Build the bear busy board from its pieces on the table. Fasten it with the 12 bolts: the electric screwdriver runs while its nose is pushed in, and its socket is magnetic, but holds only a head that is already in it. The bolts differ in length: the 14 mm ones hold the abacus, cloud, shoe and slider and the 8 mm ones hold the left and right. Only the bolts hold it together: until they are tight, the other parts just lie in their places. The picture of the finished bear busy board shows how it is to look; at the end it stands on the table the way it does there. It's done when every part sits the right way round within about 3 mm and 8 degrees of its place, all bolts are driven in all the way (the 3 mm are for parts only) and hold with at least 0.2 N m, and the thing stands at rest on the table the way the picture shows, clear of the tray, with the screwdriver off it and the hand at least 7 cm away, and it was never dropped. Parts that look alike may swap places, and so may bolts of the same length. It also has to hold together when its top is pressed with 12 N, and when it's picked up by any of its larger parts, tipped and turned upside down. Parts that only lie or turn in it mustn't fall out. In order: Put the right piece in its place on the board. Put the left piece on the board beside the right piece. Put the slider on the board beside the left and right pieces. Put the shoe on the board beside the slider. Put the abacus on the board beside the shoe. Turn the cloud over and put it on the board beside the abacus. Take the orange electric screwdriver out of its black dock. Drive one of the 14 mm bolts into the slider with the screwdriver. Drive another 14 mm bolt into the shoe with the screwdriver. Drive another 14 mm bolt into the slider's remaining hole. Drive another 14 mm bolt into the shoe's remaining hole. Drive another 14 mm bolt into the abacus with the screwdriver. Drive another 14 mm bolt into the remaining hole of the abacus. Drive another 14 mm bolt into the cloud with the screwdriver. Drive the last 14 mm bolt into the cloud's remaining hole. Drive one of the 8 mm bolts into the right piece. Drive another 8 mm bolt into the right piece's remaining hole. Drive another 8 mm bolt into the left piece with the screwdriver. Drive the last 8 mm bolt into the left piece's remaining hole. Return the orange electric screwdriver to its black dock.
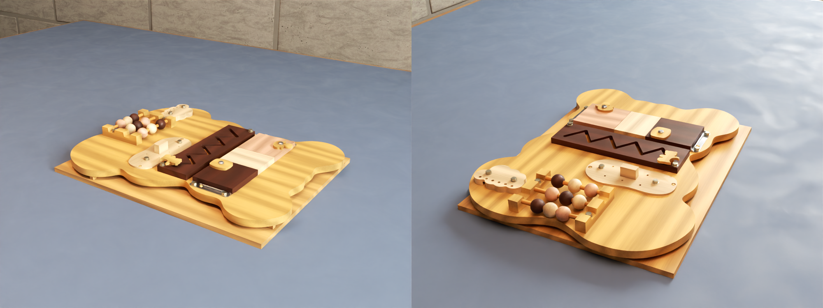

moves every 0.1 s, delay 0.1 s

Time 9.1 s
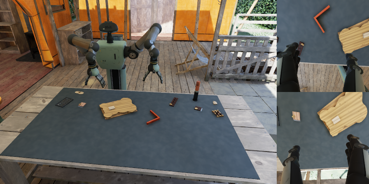C531 R410670569500600500599500488126t500425645i523574647m500574647r477574647e364594627 L530666579499600501401499512126t500576645i523426647m500426647r477426647e539579655

R499499502 L499499501
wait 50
R499498501 L499497502
R499495501 L499494502
R499490502e502491499 L499489501e499490497
R499484502e501484498 L499484501e500483496
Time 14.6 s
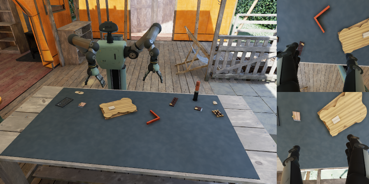C531 R410667569500600500599500488126t500425645i523574647m500574647r477574647e364592627 L530664579499600501401499512126t500576645i523426647m500426647r477426647e538577655

R499479501e501480498 L499479502e501479496
R499477502e502478498 L499476502e500477497
R499473501e502474499 L499472501e499473497
R499469501e502470498 L499469501e499469496
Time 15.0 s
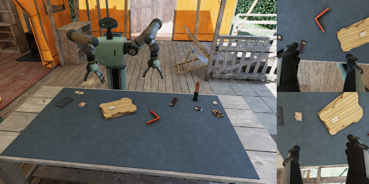C531 R410657569500600500599500488126t500425645i523574647m500574647r477574647e364582627 L530654579499600500401499512126t500576645i523426647m500426647r477426647e538566655

R499466502e501467497 L499466502e501465496
R499464502e500464495 L499464502e503461495
R499463501e499461493 L499463501e505457493
R499463501e498458491 L499463501e507454492
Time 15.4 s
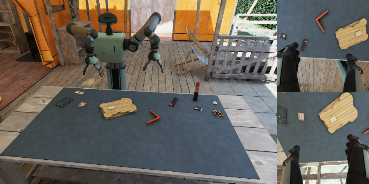C531 R410641569501600499599499488126t500425645i523574647m500574647r477574647e365569630 L530638579499600500401499512126t500576645i523426647m500426647r477426647e536554656

R499465501e497457488 L499464501e510451491
R500466501e495456486 L499466501e512449490
R500468501e494456483 L499468501e514447490
R500472501e493457481 L499471502e517448489
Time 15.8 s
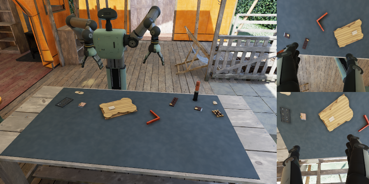C531 R410627569501600499599499488126t500425645i523574647m500574647r477574647e367556632 L530624579499600500401499512126t500576645i523426647m500426647r477426647e534542657

R499475500e492459480 L499474501e518449488
R499479500e491462479 L499479501e519452487
R500483501e491466479 L499483501e519456488
R500489501e492473479 L498489501e519463488
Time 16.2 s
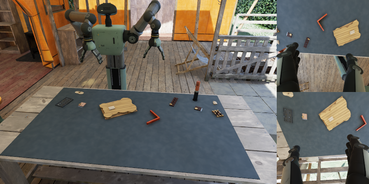C531 R410617569501600499599499488126t500425645i523574647m500574647r477574647e367546631 L530614579499600500401499512126t500576645i523426647m500426647r477426647e534532657

R500494501e492480481 L498494501e517471489
Re494486484 Le515478490
R499499501e496491487 Le511485492
hold
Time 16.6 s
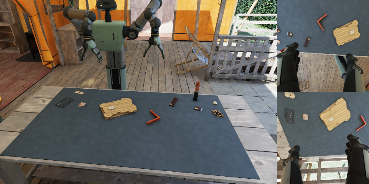C531 R410616569500600500599500488126t500425645i523574647m500574647r477574647e365541628 L530613579499600501401499512126t500576645i523426647m500426647r477426647e538526655

hold
hold
hold
hold
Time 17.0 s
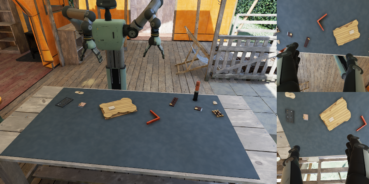C531 R410616569500600500599500488126t500425645i523574647m500574647r477574647e364541627 L529613579499600500401499512126t500576645i523426647m500426647r477426647e538526655

hold
hold
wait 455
B500502500
B500507500
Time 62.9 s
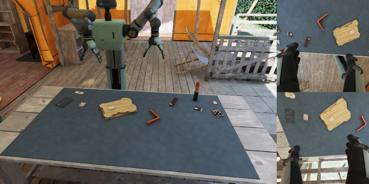C531 R410616569500600500599500488126t500425645i523574647m500574647r477574647e365541627 L530613579499600500401499512126t500576645i523426647m500426647r477426647e538526655

B500515500
B499523500
B499531500
B499537500
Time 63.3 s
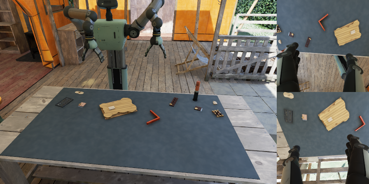C531 R417616568500600500599500488126t500425645i523574647m500574647r477574647e374541627 L536612579500600500401500512126t500576645i523426647m500426647r477426647e548526654

B499543500
B498549500
B498553500
B498555500
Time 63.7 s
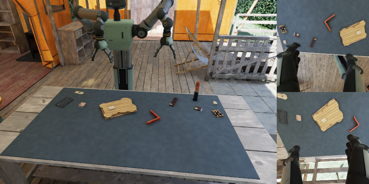C531 R438616566500600500599500488126t500425645i523574647m500574647r477574647e395541625 L557613577500600500401499512126t500576645i523426647m500426647r477426647e569526653

B498559500
B499560500
B499560500
B498558500
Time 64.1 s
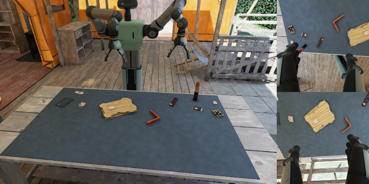C531 R464616564500600500599500488126t500425645i523574647m500574647r477574647e421541622 L583613575499600500401499512126t500576645i523426647m500426647r477426647e595526650

B498557500
B499553500
B499549500
B498545500
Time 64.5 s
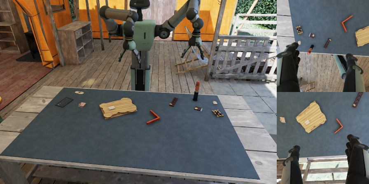C531 R489616562500600500599500488126t500425645i523574647m500574647r477574647e444541620 L608613572499600500401499512126t500576645i523426647m500426647r477426647e619526648

B498540500
B499533500
B500526500
B500518500
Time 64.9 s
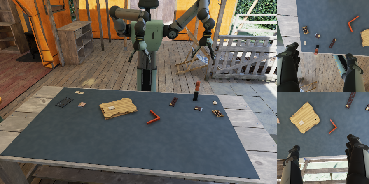C531 R505616560500600500599500488126t500425645i523574647m500574647r477574647e459541619 L625613571499600500401499512126t500576645i523426647m500426647r477426647e634526647

B499510500
hold
hold
hold
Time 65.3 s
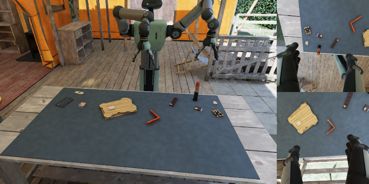C531 R508616560500600500599500488126t500425645i523574647m500574647r477574647e462541619 L628613571499600500401499512126t500576645i523426647m500426647r477426647e636525647

hold
hold
L502500501
hold
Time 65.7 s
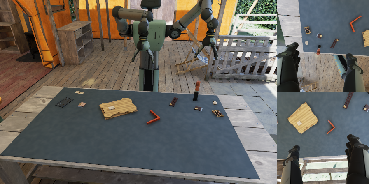C531 R509616560500600500599500488126t500425645i523574647m500574647r477574647e463541619 L628613571499600500401499512126t500576645i523426647m500426647r477426647e636526647

hold
hold
hold
hold
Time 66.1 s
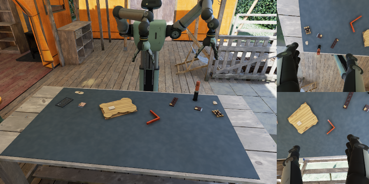C531 R508616560500600500599500488126t500425645i523574647m500574647r477574647e463541619 L628613571499600501401499512126t500576645i523426647m500426647r477426647e636526647

Li500499500r500499500
Li500494497r500494497
Li500484492r500484492
Li500480489r500480489
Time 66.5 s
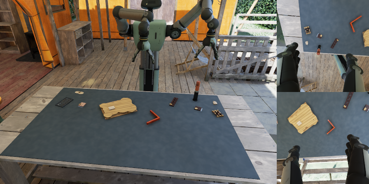C531 R509616560500600500599500488126t500425645i523574647m500574647r477574647e463541619 L628613571499600501401499512126t500576645i523423645m500426647r477423645e636526647

hold
Li500487491r500487491
Li500490492r500490492
hold
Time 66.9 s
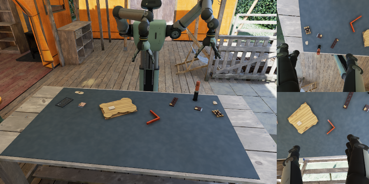C531 R508616560500600500599500488126t500425645i523574647m500574647r477574647e463541619 L628613571499600501401499512126t500576645i523403634m500426647r477403634e636526647

hold
hold
hold
L500499502500499500500
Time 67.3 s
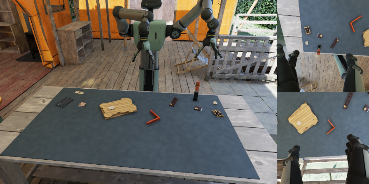C531 R509616560500600500599500488126t500425645i523574647m500574647r477574647e463541619 L628613571499600501401499512126t500576645i523398630m500426647r477398630e636526647

L503498503499497500500
L507497504499493500500
L511497505499490500500
L515497507498488500500e504501507
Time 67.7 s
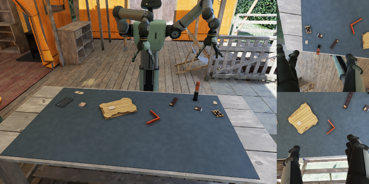C531 R508616560500600500599500488126t500425645i523574647m500574647r477574647e463541619 L631612572499600499400499502126t500576645i523398629m500426647r477398629e638526649

L518496508497485500500
L520496510497481500500
L523497511498478501500e509503512
L525498513497476501500
